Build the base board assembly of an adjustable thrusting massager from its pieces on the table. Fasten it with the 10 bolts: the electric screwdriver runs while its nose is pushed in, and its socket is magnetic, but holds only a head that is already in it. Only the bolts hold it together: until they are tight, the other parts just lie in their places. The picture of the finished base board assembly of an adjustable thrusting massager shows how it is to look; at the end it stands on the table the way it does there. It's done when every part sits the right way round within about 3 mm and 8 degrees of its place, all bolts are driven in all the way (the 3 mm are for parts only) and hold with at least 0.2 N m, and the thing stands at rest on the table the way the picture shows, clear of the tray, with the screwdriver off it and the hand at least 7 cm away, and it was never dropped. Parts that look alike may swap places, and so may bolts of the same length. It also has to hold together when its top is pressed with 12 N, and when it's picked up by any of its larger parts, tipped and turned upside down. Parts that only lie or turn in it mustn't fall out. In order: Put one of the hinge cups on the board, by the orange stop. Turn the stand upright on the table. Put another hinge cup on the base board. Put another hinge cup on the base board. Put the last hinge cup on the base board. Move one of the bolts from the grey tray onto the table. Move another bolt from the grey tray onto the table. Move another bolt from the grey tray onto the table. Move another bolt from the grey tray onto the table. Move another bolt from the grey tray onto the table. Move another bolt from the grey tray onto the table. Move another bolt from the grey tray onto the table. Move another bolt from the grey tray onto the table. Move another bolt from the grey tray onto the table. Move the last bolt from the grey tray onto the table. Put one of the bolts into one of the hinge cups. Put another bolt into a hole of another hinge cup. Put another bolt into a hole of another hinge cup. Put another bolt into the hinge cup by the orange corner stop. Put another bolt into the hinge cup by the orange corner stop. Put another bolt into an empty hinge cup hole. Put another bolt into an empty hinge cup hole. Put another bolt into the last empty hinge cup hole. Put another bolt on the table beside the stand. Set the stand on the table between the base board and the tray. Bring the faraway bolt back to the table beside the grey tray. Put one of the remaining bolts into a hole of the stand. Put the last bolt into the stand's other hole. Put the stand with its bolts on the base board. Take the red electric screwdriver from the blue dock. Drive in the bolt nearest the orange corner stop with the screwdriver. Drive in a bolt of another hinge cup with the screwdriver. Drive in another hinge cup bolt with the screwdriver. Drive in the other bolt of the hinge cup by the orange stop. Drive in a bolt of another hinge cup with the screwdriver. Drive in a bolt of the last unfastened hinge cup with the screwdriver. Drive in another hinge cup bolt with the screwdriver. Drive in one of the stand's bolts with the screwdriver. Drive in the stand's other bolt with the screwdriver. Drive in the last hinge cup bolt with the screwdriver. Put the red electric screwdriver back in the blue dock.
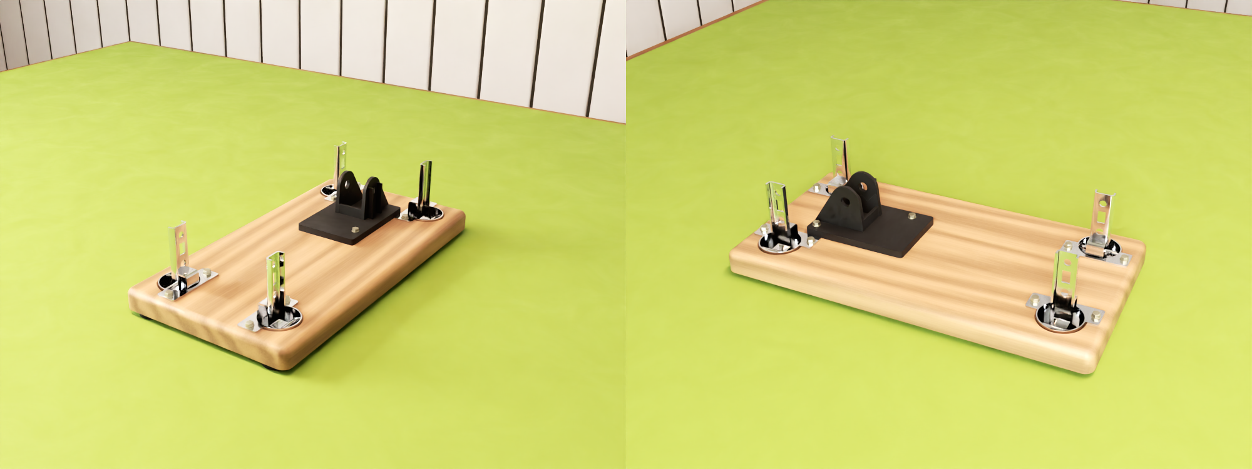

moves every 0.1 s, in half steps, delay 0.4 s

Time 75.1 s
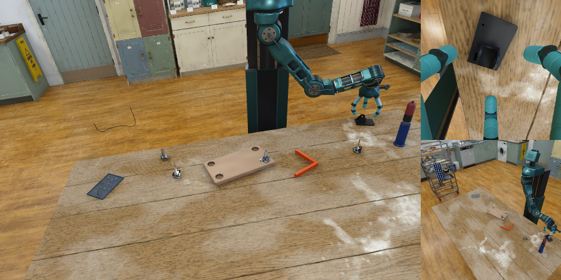C534 R685695577500600500457500410086t500447652i544525653m457525652e614652574

R453496408498552501500t500512487i491495496m509495497
R451504406498552501500t500511491
R453508406498552501500i495497500m505497500
R455512407498552501500t500505499i495497500m505497500
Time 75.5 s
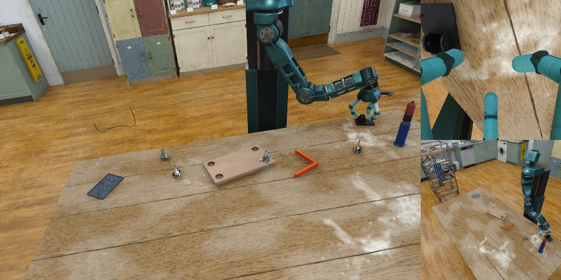C534 R675690557500600500427500432057t500457650i530517641m471517640e605657568

R459516414498548501500t500504500
R462516424500544500500t500504500
R471514444500532500500t500505500
R484514467498518501500t500503499i498499499m502499499
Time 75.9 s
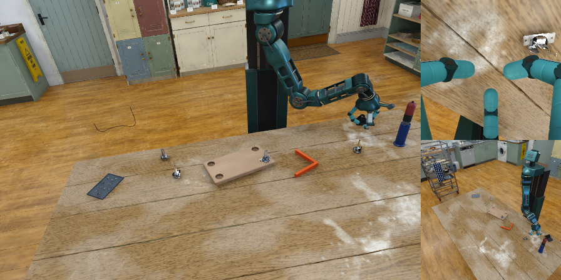C534 R665691536500600500406501466035t500472637i521512637m479512637e597660563

R494512487t500505497i494497496m506497496
R497508497498502501500t500508495i490494493m510494493
R498506501t500508496i490494494m509495494
Rt500499502i504502503m495503503
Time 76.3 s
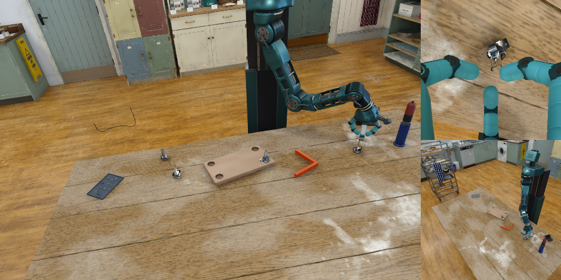C534 R656694520501600501400501497026t500477637i517510637m483510637e592661559

hold
hold
Ri504502502
hold
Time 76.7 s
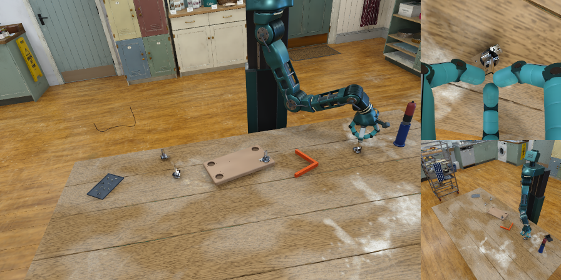C534 R655696518500600500400500501007t500485633i509505631m491505631e591661560

hold
hold
hold
hold
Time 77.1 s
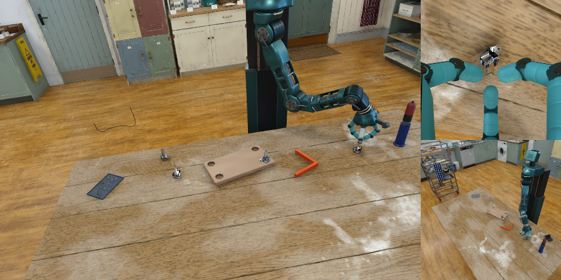C534 R655696518500600500400500501022t500481636i516509636m483510636e591661560

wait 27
R500502500
R501510502
R499516502
R499516502500502500500
R498518501
R498522501
R498522501
R498516501
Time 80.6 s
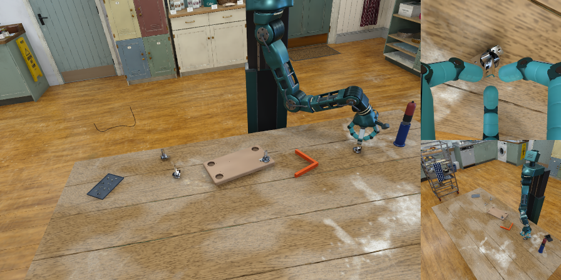C534 R655698519500600500400500501022t500480636i517510636m483510636e591661560

R500508500
hold
R500500500
hold
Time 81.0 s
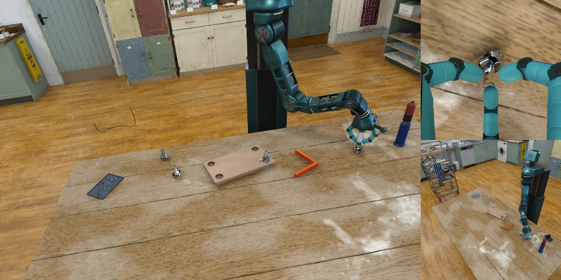C534 R655702519500600500400500502022t500480636i517510636m483510636e590662561

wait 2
Rt500504500i497498500m503499500
Rt500505500i496498500m504498500
Rt500505500i496497500m504498500
Rt500504500i496497500m504498500
Rt500504500i496497500m504498500
Rt500504500i496497500m504498500
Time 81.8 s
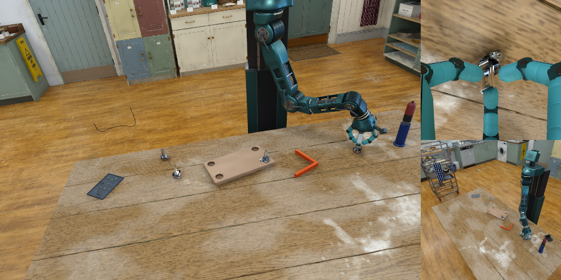C534 R655704519500600500400500501021t500481636i516509637m484509636e589662562

Rt500504500i495497500m504498500
Rt500504500i495497500m504498500
Rt500504500i495497500m504498500
Rt500501499i498499498m502499498
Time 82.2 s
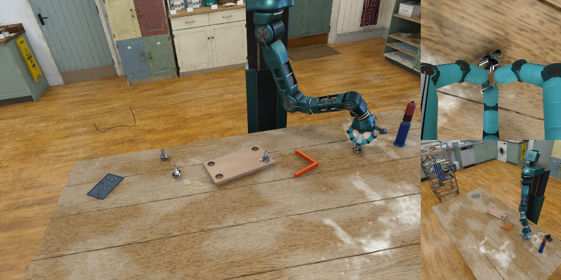C534 R655704519500600500400500501009t500487636i511506637m488507636e589662562

Rt500502497i496498495m504497496
Rt500503496i495497494m505497494
Ri495497496m505497496
Rt500503498i496498497
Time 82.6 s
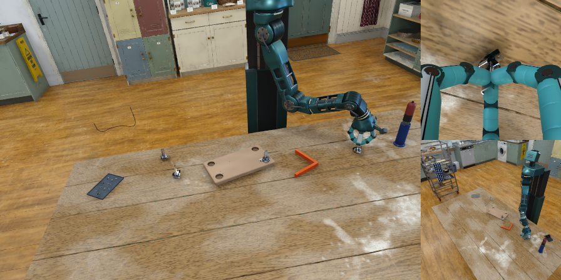C534 R655704519500600500400500501001t500491637i507504638m491505637e589662562

hold
hold
hold
hold
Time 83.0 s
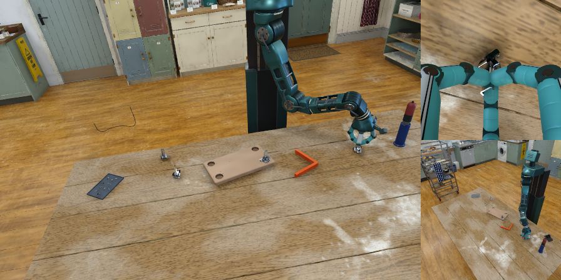C534 R655704519500600500400500501001t500491636i507504636m492505636e589662562

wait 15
Rm505496496
Rm505496496
Rm505496496
Rm505496496
Rm505496496
R500496500m505496496
R500488500m505496496
R502472499m505496496
R502454499m505496496
R501444502m505496496
R498440501m505496496
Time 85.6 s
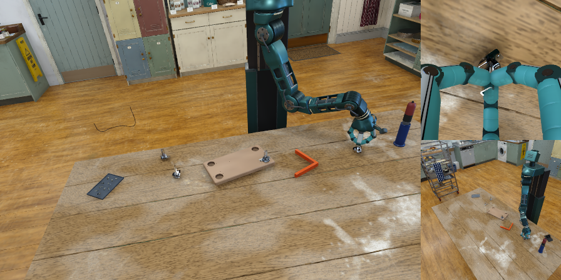C534 R655703519500600500400500501001t500491636i507504636m492505636e589662562

R498440501500500500500m505496496
R498440501m505496496
R500440500m504496496
R501442498m504496496
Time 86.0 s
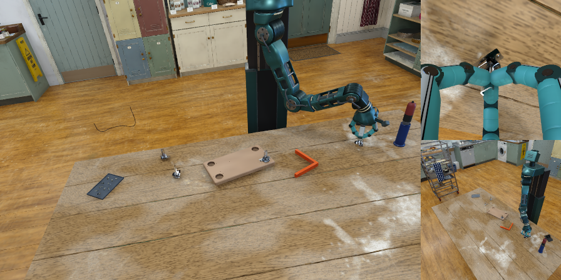C534 R655693519501600499400501501001t500491636i507504636m492505636e591661560

R501452498m504496496
R502468499m504496496
R500484500m504496496
R500494500i497498498m504496496
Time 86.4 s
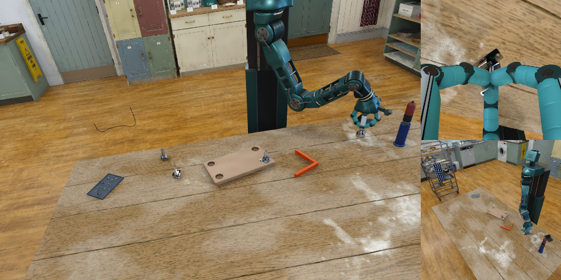C534 R655680519501600499400501501001t500491636i507504636m492505636e595659557

Rm505496496
Rm505496496
Rm504496496
Rm504496496
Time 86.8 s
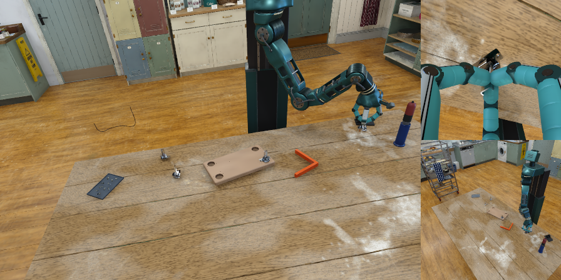C534 R655674519501600499400501501001t500491636i507504636m492505636e598656554

Rm504496496 B498500498
R494500495500502500500m505496496 B491500489
R485498486500506500500m505496496 B479500475
R470498478500510500500m505496496 B466501459
R461496474498512501500m504496496 B455502446
R457496475498512501500m504496496 B447503437
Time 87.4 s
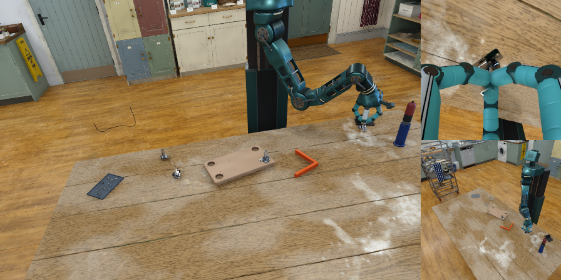C534 R655674519500600500400500501001t500491636i507504636m492505636e598656554

R462498478500510500500m504496496 B440504431
R470500484500506500500m505496496 B437505427
R481500491498504501500m504496496 B436505426
Rm504496496 B439505430
